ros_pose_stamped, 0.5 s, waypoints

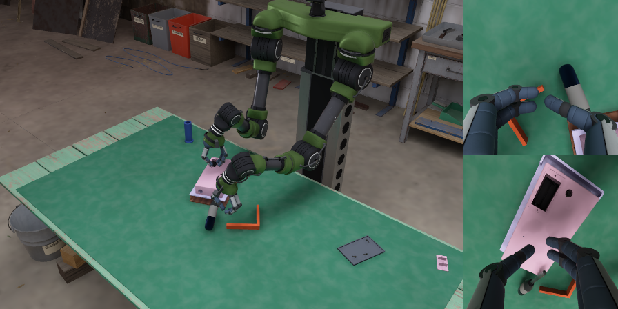R 520 -140 143, 0 0 -100, -87 49 0, 18, tips 0 -18 146, 12 16 146, -12 17 146. L 684 78 97, 14 6 -99, 12 -99 -4, 9, tips 0 14 129, 12 -12 131, -12 -13 131. Base. Camera 1633 1004 1231, -61 -57 -55, -68 73 -1
right_pose: {position: {x: 0.5199, y: -0.1401, z: 0.1434}, orientation: {x: -0.503, y: 0.864, z: -0.001, w: 0.000}}
right_gripper: {position: 0.0176}
right_thumb: {thumb_x: 0.0000, thumb_y: -0.0181, thumb_z: 0.1456}
right_index: {index_x: 0.0115, index_y: 0.0164, index_z: 0.1465}
right_middle: {middle_x: -0.0115, middle_y: 0.0168, middle_z: 0.1465}
left_pose: {position: {x: 0.6844, y: 0.0782, z: 0.0974}, orientation: {x: -0.995, y: -0.059, z: -0.072, w: 0.026}}
left_gripper: {position: 0.0090}
left_thumb: {thumb_x: 0.0000, thumb_y: 0.0138, thumb_z: 0.1295}
left_index: {index_x: 0.0115, index_y: -0.0118, index_z: 0.1307}
left_middle: {middle_x: -0.0115, middle_y: -0.0127, middle_z: 0.1308}
base: {forward: 0.0000, left: 0.0000, turn_left: 0.000}

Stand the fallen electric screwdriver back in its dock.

right_pose: {position: {x: 0.5198, y: -0.1400, z: 0.1433}, orientation: {x: -0.503, y: 0.864, z: -0.001, w: 0.000}}
right_gripper: {position: 0.0177}
right_thumb: {thumb_x: 0.0000, thumb_y: -0.0180, thumb_z: 0.1451}
right_index: {index_x: 0.0115, index_y: 0.0167, index_z: 0.1466}
right_middle: {middle_x: -0.0115, middle_y: 0.0166, middle_z: 0.1466}
left_pose: {position: {x: 0.7155, y: 0.0180, z: 0.1067}, orientation: {x: -0.953, y: -0.245, z: 0.173, w: -0.045}}
left_gripper: {position: 0.0088}
left_thumb: {thumb_x: 0.0000, thumb_y: 0.0139, thumb_z: 0.1294}
left_index: {index_x: 0.0115, index_y: -0.0123, index_z: 0.1307}
left_middle: {middle_x: -0.0115, middle_y: -0.0121, middle_z: 0.1308}
base: {forward: 0.0000, left: -0.0001, turn_left: 0.000}
